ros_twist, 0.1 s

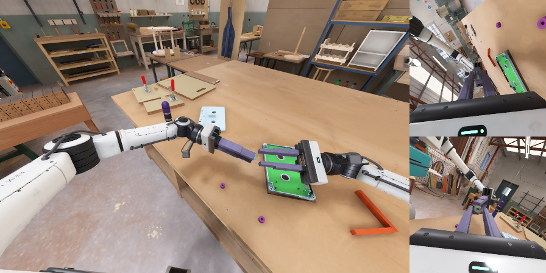R 450 -140 165, 0 100 0, 94 0 35, 31. L 449 -98 163, -32 -94 -12, 35 1 -94, 21. Base. Camera 152 11 515, 72 10 -68, 13 -99 0

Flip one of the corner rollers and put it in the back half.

right_twist: {linear: {x: -0.002, y: 0.053, z: -0.006}, angular: {x: 0.00, y: 0.00, z: 0.00}}
right_gripper: {position: 0.031}
left_twist: {linear: {x: 0.000, y: 0.000, z: 0.000}, angular: {x: 0.00, y: 0.00, z: 0.00}}
left_gripper: {position: 0.015}
cmd_vel: {linear: {x: 0.000, y: 0.000}, angular: {z: 0.00}}
